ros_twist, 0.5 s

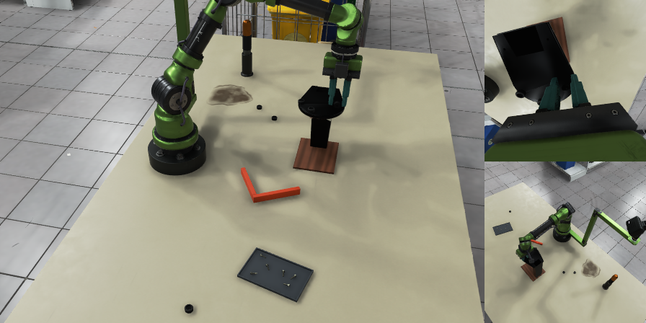R 446 78 213, 0 -14 -99, 100 -3 0, 24. Camera 465 -1109 898, -19 77 -61, 97 23 -1

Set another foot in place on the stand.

twist: {linear: {x: 0.000, y: 0.000, z: 0.000}, angular: {x: -0.01, y: 0.00, z: 0.00}}
gripper: {position: 0.021}
